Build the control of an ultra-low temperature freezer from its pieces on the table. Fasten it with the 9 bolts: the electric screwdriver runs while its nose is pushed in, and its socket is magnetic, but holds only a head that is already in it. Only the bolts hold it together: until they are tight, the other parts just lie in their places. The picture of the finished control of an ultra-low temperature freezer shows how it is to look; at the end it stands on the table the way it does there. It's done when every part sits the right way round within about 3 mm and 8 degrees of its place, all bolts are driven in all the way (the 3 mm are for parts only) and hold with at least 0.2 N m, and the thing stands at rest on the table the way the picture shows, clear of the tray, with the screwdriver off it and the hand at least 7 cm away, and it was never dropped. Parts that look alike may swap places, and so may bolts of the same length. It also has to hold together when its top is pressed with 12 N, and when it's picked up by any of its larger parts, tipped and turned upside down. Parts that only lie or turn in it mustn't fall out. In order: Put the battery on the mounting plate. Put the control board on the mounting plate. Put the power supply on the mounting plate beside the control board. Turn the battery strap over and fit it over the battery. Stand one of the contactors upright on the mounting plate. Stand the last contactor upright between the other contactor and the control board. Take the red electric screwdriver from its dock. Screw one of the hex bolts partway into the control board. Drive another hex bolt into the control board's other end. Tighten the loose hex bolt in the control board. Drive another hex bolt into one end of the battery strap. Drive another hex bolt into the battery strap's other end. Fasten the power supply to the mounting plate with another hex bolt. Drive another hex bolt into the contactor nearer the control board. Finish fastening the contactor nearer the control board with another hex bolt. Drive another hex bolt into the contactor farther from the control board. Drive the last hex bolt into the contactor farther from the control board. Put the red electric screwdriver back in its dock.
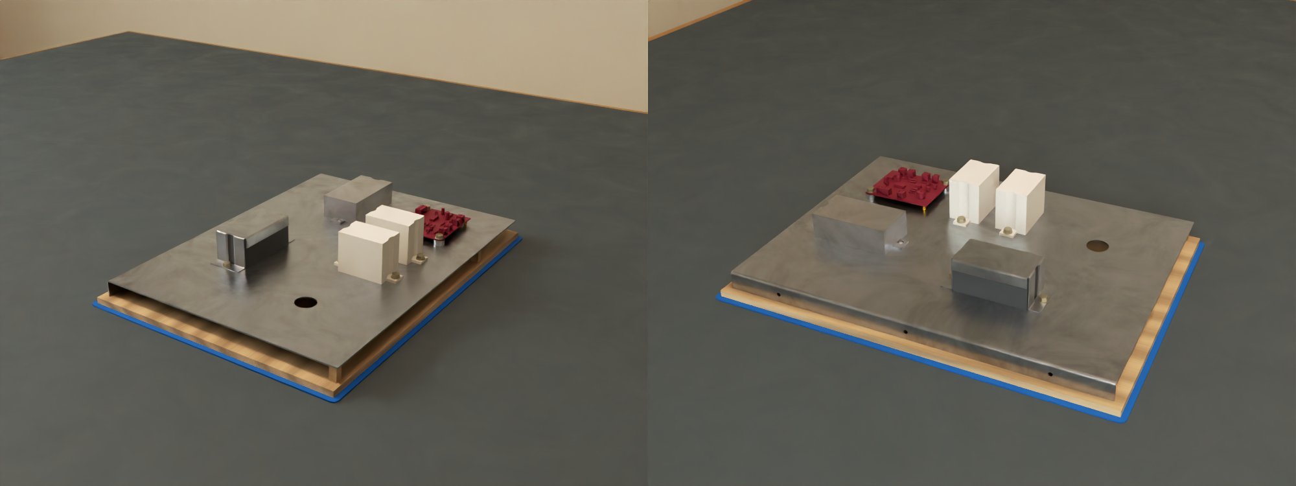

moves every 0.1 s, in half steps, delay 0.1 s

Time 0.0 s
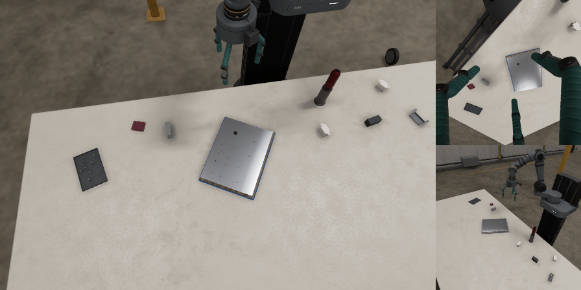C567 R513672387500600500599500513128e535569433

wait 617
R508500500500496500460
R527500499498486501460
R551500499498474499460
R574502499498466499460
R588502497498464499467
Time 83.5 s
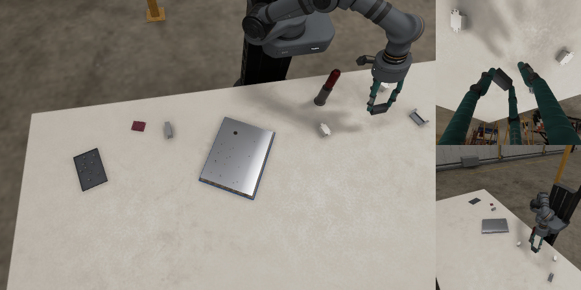C567 R640713379522595480499521598061e576639430

R425442483506538467500
R420448480508538467500
R415456477509540464500e416464541
R411464476513538463500
R408470475515538463500e427472530
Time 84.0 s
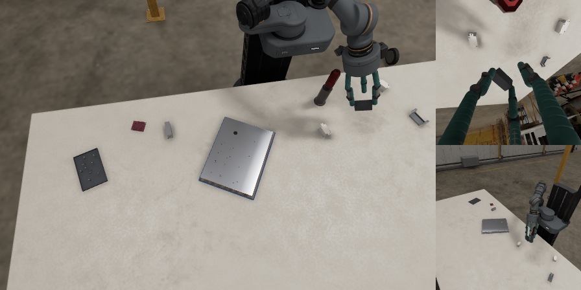C567 R621701375542587475535510593061e558632440

R406474474515536463500
R406480474517536464500
R406484474519534464500
R406488474521532461500e449498497
R406496474521530461500
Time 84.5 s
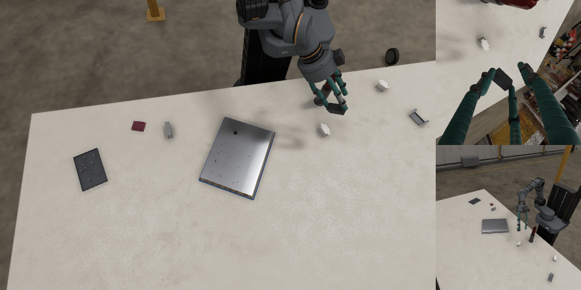C567 R593695367563572470563475573061e538628446

R406500474523530461500e450506476
R404502474525528462500
R402508475525526462500
R404518474527524462500e441532452
R406522474527522462500
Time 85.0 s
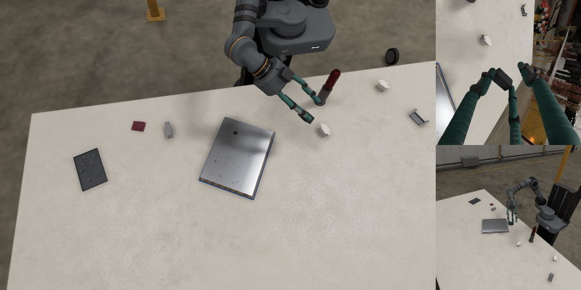C567 R567697360578554467563438547061e523633437

R412526472527520464500
R410532474527518464500
R415542475527516462500
R419552476529514463500
R426560479528512466500
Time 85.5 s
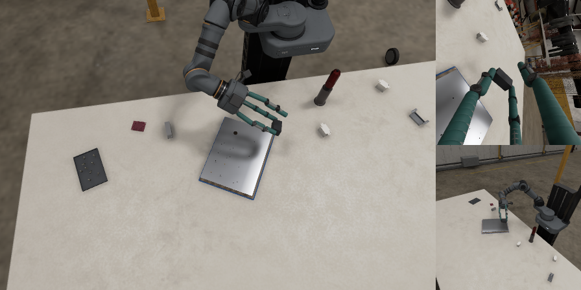C567 R543706353588533466541410518061e504651422

R434568478527512468500
R445574480525510470500
R457576485520508476500
R471574491516506481500
R484566494510504489500
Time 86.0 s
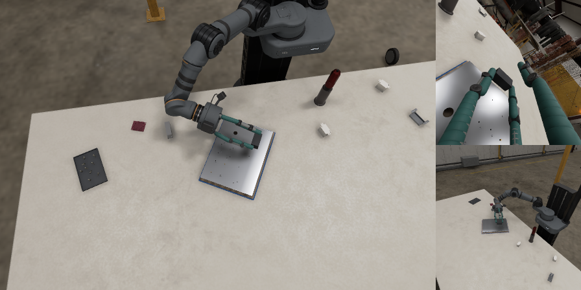C567 R529725349592517465517401496061e491678412

R493552496505502497500
R498536499
R498522501
R500512500
R500508500
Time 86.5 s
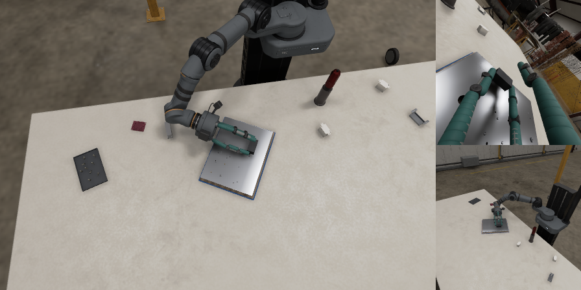C567 R528734349592516465515401493061e489685410

hold
R500502500
hold
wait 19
R500502500
R500504500
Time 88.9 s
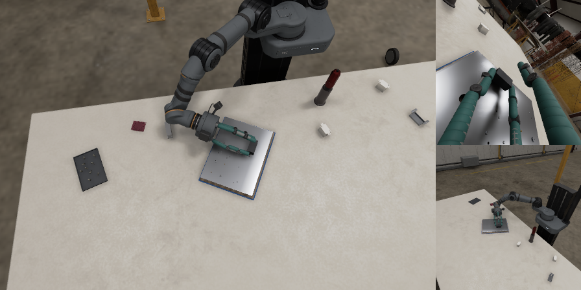C567 R528735349592516465515401493061e489686410

R498506501e499514504
R498506501
R500504500
hold
R502504499
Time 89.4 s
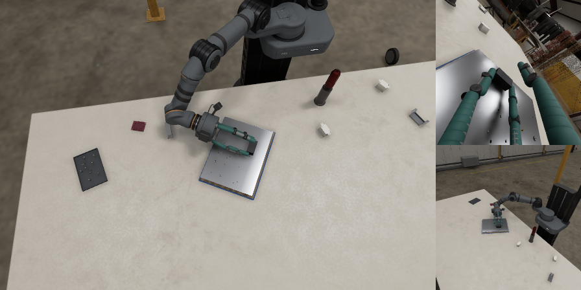C567 R528736349592516465515401493061e489688411

hold
R498502501
R498502499
hold
R500504500
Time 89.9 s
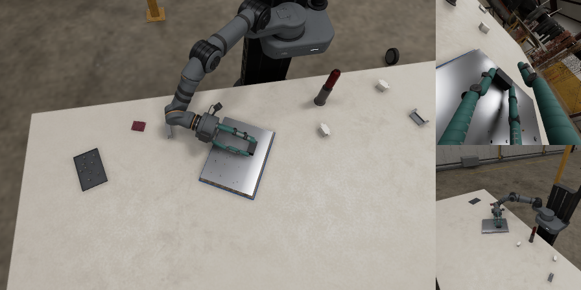C567 R528737349592516465515401494061e489688411

hold
hold
hold
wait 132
R500502500502500499516
hold
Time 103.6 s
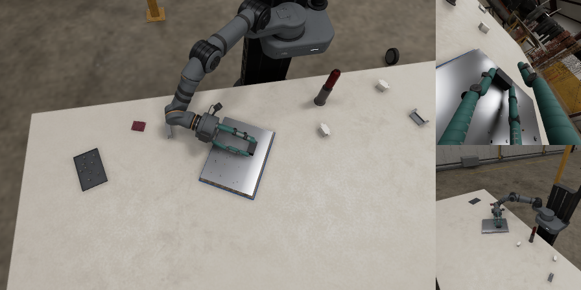C567 R528737349592516465515401494061e489688411

hold
hold
hold
hold
R500498500
R500494500
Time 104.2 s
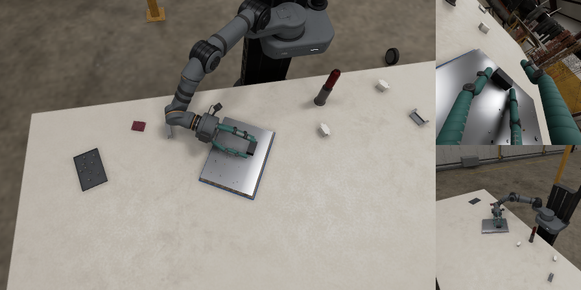C567 R528737349592516465515401493077e489689411

R500488500
R500482500
R500476500
R500478500
R500482500
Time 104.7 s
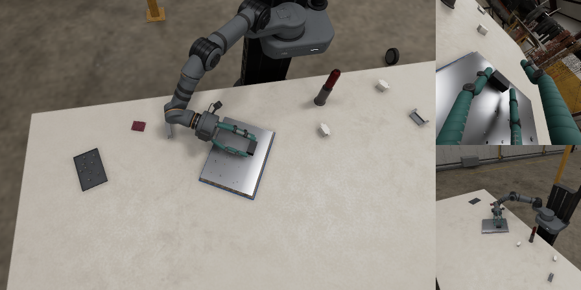C567 R528733349592516465515401493077e490685411

R500490500
hold
hold
hold
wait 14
B500493500
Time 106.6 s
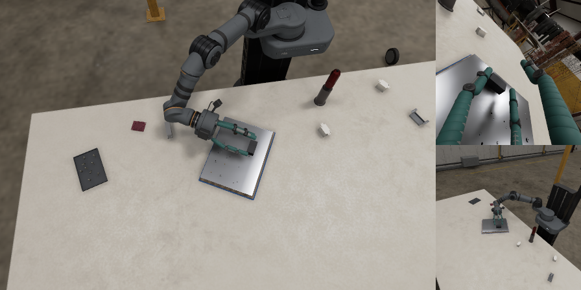C567 R528731349592516465515401493077e490684411

B500479500
B500463500
R494502500 B500451500
B500444500
B500442501
